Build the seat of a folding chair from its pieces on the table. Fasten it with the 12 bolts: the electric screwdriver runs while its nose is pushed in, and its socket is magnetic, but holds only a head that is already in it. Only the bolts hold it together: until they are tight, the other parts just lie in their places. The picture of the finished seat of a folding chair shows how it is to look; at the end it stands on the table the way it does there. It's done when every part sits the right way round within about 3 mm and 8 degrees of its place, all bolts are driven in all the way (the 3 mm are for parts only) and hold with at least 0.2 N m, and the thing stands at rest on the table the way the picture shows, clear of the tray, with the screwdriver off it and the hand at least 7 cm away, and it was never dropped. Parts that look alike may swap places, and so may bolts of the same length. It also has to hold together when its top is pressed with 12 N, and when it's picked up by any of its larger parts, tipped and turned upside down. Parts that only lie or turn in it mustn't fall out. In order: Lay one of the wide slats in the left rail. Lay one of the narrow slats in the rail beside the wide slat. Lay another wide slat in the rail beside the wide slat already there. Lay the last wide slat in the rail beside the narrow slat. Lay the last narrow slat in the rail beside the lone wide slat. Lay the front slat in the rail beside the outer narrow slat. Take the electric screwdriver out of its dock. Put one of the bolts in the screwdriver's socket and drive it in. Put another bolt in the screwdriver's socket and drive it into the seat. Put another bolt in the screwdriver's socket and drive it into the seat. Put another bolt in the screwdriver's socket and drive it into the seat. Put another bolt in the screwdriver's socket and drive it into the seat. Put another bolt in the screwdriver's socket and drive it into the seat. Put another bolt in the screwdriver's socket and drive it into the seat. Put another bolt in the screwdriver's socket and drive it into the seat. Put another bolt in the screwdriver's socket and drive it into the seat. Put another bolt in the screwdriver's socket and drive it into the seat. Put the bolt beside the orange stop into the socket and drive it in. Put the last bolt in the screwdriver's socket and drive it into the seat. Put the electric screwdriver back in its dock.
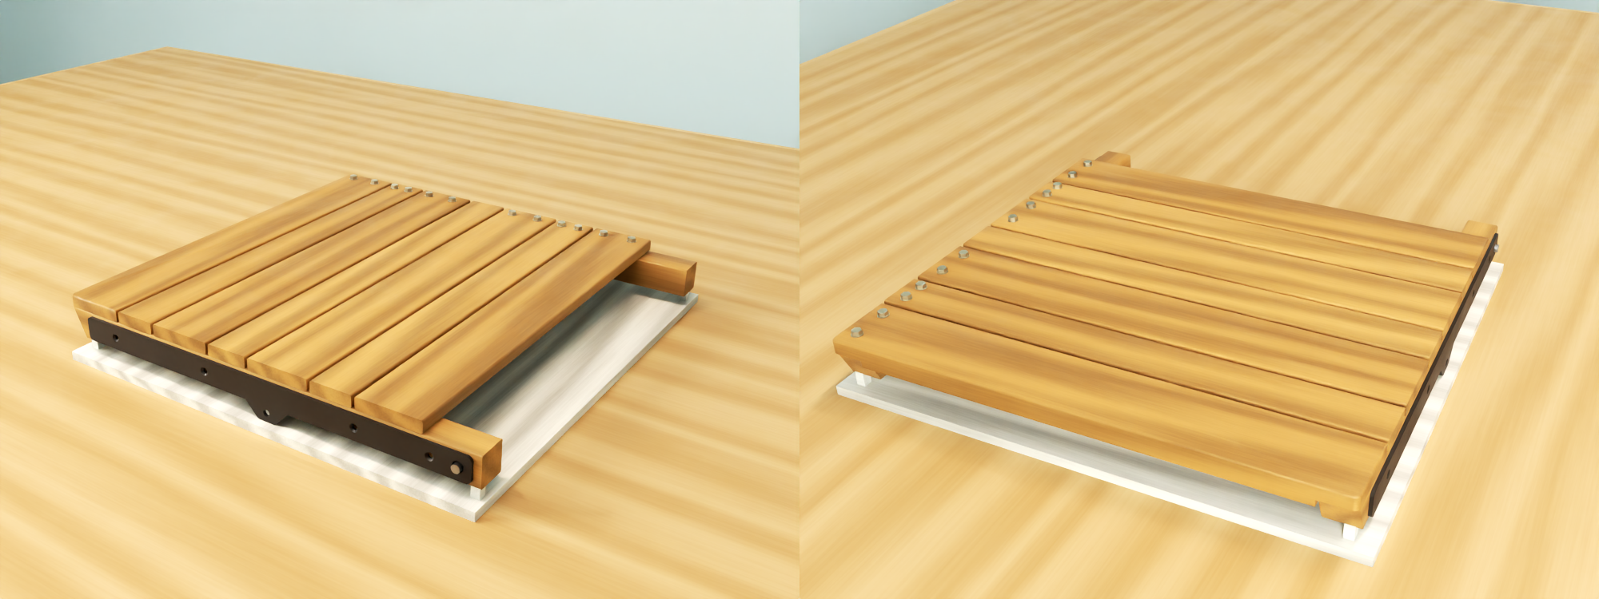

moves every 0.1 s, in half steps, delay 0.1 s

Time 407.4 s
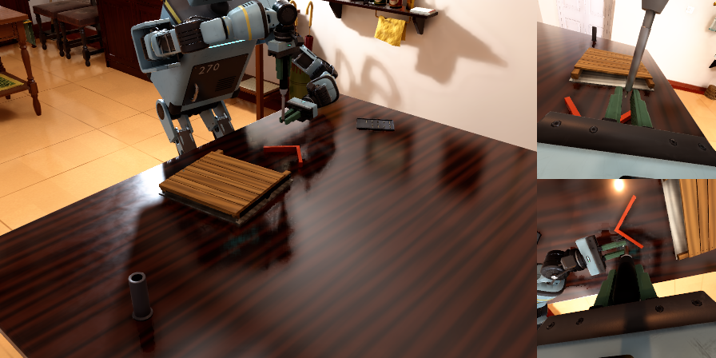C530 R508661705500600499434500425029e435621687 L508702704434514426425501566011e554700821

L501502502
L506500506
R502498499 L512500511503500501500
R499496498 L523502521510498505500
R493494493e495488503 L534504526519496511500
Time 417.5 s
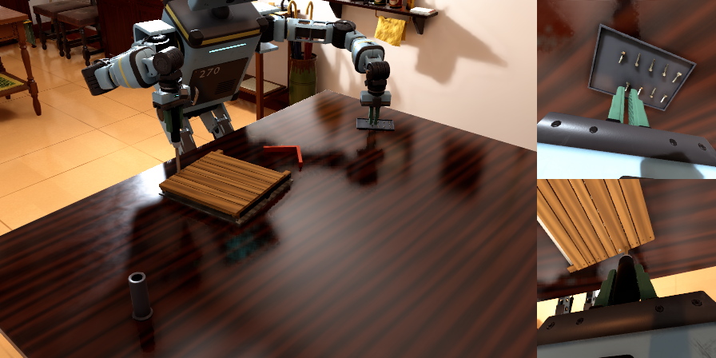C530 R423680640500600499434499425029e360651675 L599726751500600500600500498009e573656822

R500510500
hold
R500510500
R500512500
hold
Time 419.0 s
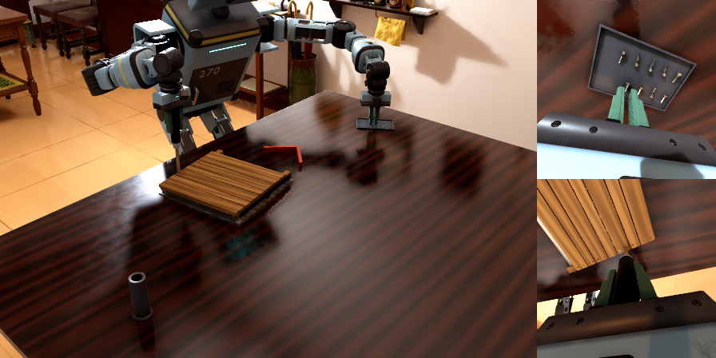C530 R423681640500600499434499425029e360651675 L599726751500600501600500498009e573656822

hold
hold
R500512500
L499504498500504500500
L501508497500506500500
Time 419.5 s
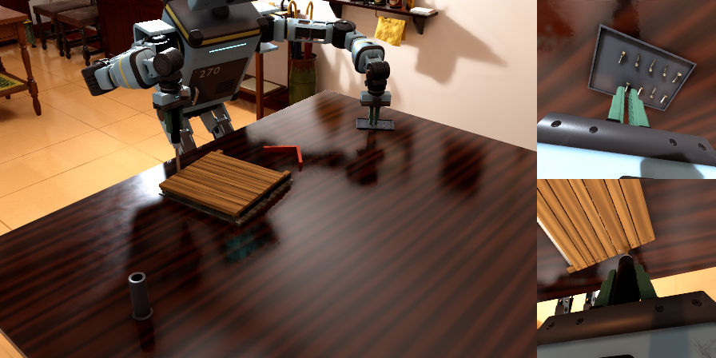C530 R423681640500600499434499425029e360651675 L599726751500600501600500498009e573656822

L501510497500506500500
L499510498500504500500
L499510498
L499508498
L499508498
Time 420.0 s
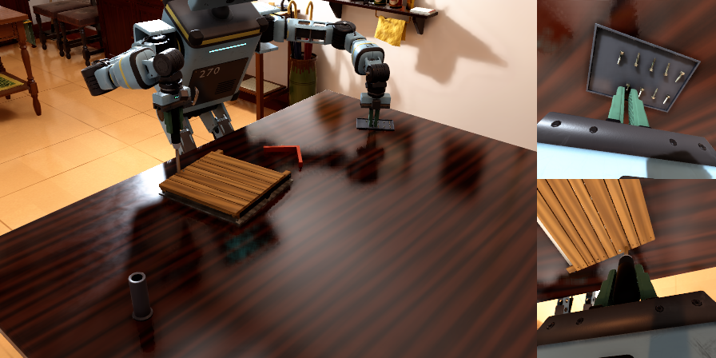C530 R423681640500600499434499425029e359651675 L599728751500600500600500494009e573657822

R499512498 L500506500
L500506500
hold
L499504498
hold
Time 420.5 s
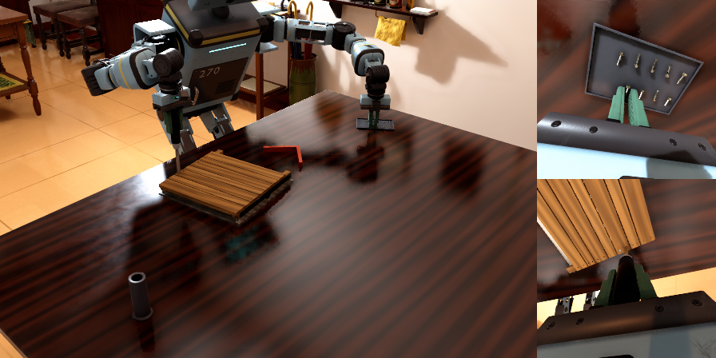C530 R423681640500600499434500425029e359652675 L599730751500600500600500494009e573657822

hold
hold
R500512500
hold
L499506498500500500497
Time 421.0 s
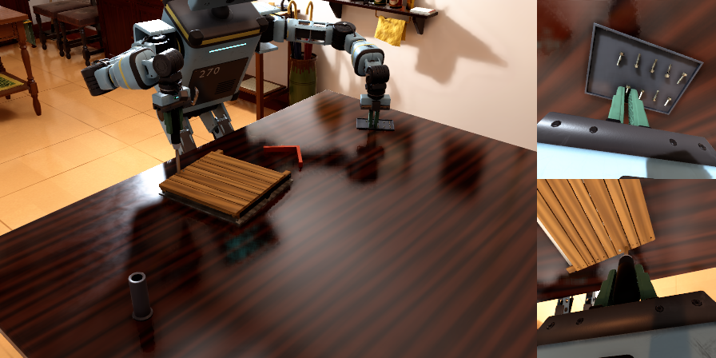C530 R423682640500600499434499425029e359652675 L599730751500600500600500494009e573657822

hold
L502506499500500500497
hold
hold
L502506499500500500504
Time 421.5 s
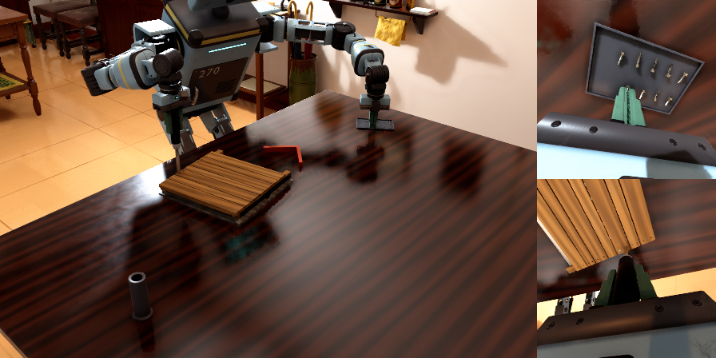C530 R423682640500600499434499425029e359652675 L599730751500600500600500494002e573657821

hold
hold
hold
hold
hold
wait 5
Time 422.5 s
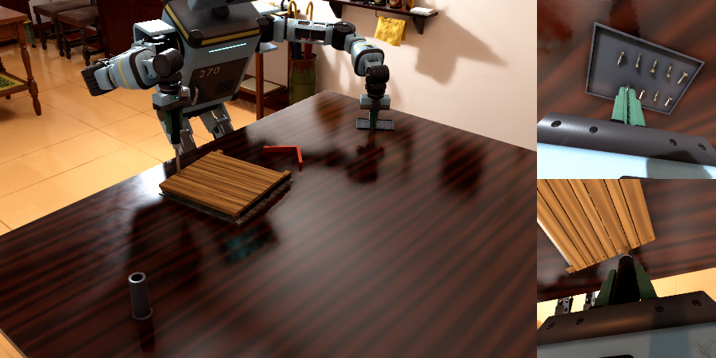C530 R423682640500600499434499425029e359652675 L599730751500600500600500494002e573657821

hold
R502508499 L502502499
R501502497 L502496499
R499494498 L500484500500502500500
R500484500 L496470498500504500500
R507472507 L488466496497514502500
R517456515e514474496 L480466491492526505500
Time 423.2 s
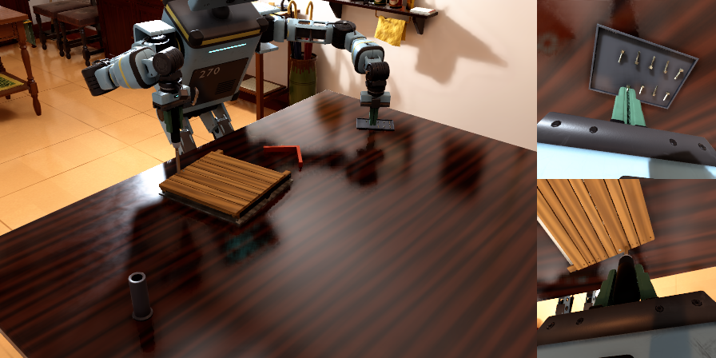C530 R423678640500600500433500425029e361651675 L598724750499600499599501489002e573655823

R535452528e520458494 L470472486487540509500
R549452535e527448494 L458482480482552512500
R560456544e533446495 L454492477479560511500e502514518
R567458552e537442498 L458490475477560508500
R567464555e542450499 L452496481477560505500e505520518
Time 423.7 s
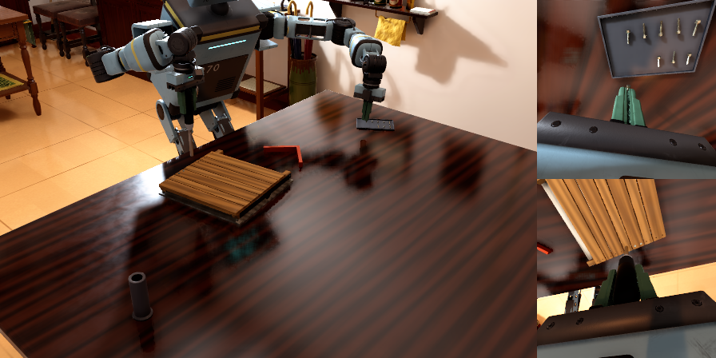C530 R435668649500600499434499425029e366640673 L588720745488598487585503448002e573654826

R569458551e546448501 L452480474471560502500
R567466547 L450484475468562502500
R568472546 L450492478468562502500
R570472550 L451492477468558499500
R570474552e559470502 L454490477466554496500
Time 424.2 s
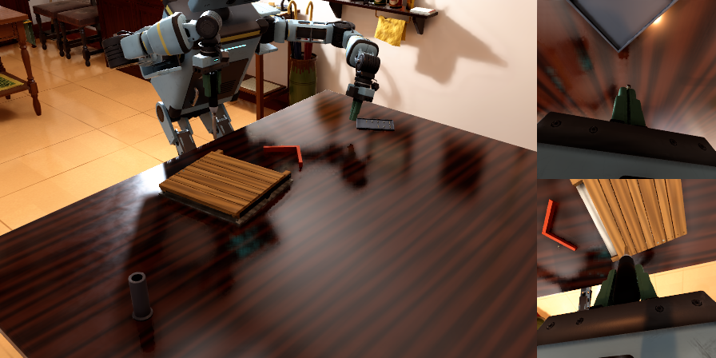C530 R455658664500600499433500425029e383627673 L574716738473592470539482410002e573659831

R569480555 L453490478463554495500
R568484553 L451492477461556492500
R567492552 L449494476458556491500
R569494551 L448490479457554490500
R566498550 L452490481456550488500
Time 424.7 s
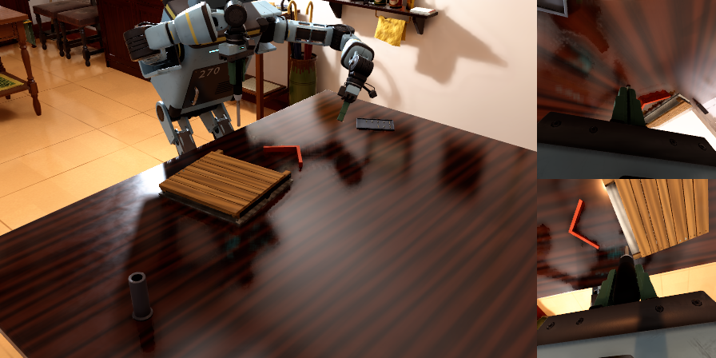C530 R472655677500600499434499425029e397622674 L562714733462581456494451413002e573662833

R564498547 L454490480455546486500
R567502547 L454492477454544485500
R570506552e567488523 L453494478453544483500
R573510553 L453494478451544479500
R573512553 L455492479448542479500
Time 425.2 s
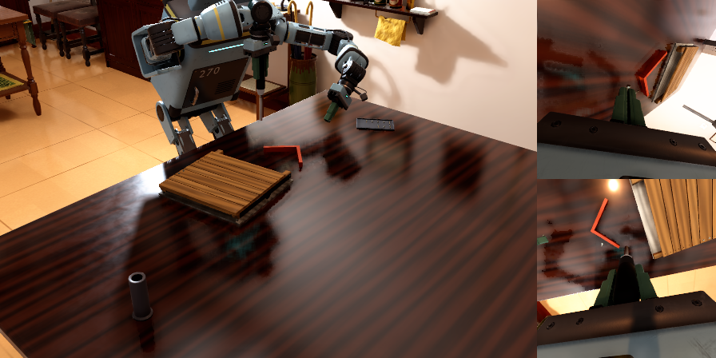C530 R493656692500600499434500425029e419619681 L548712726450565443450424458002e571670835

R566516550 L455490482448538479500
R560518544 L457490485448534479500
R549516535 L455490482449532476500
R536514526 L453492478445530474500
R523510516 L450494475442528473500
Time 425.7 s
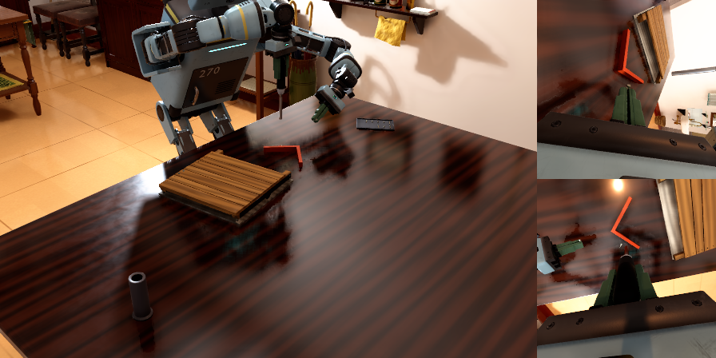C530 R508660703500600499434499425029e434621688 L535709721442546433428432515002e568679835

R510508508 L451494477442528473500
R502504503 L453494478443524471500e481546489
L456494481444520472500
L456494481446516473500
L456494476446514473500
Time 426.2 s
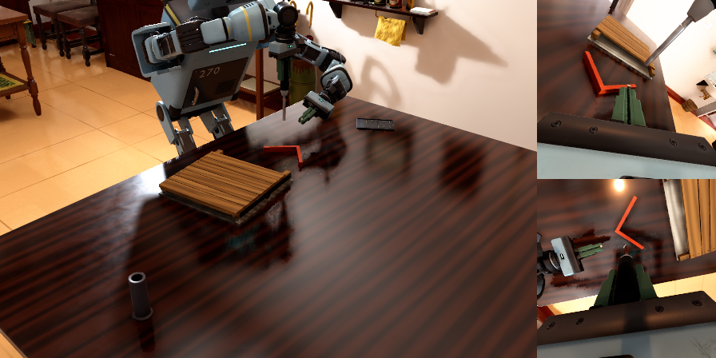C530 R509662704500600499434500425029e435622688 L524708715436527428423467555002e564690832

R500498500 L455494472453510476500
L458498468465508482500
L464498471479504490500
L472498475492502495500
L481500481
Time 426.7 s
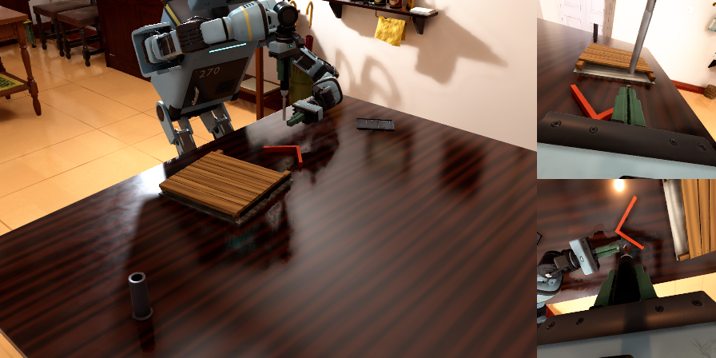C530 R509662704500600499434500425029e435621688 L513707708434513426425500566002e556702826

L490500488
L496500493
hold
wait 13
L499500498
L497500495
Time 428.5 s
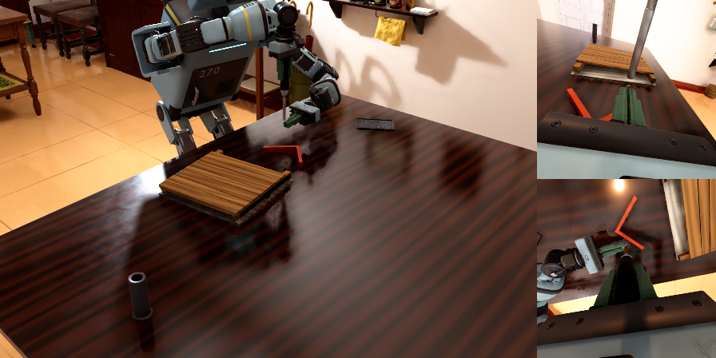C530 R509662704500600499434500425029e435621688 L511707705434514426425500567002e556702822

L494498494
L495498496
L495498496
L495498496
L495494496
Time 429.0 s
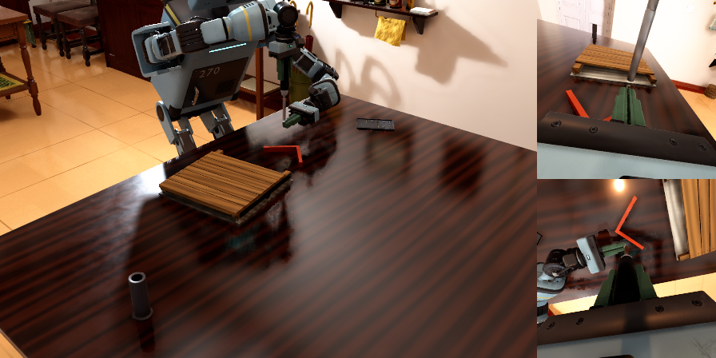C530 R509662704500600499434500425029e435621688 L510706704434514426425500567002e555702821

L495492496
L499494498
L500496500
L501496502
L501494502
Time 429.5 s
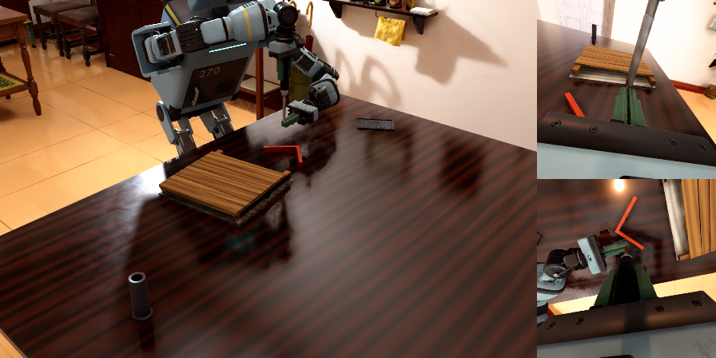C530 R509662704500600499434500425029e435621688 L509705703434514426425500567002e556702820

L501492502
L500490500
L500484500
L499480498
L499484498
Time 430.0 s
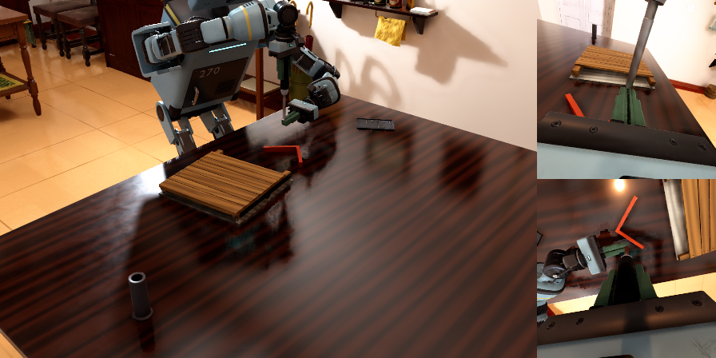C530 R509661704500600500434500425029e435621688 L509703704434515426425500567002e557700820

hold
hold
hold
L500498500
L500502500
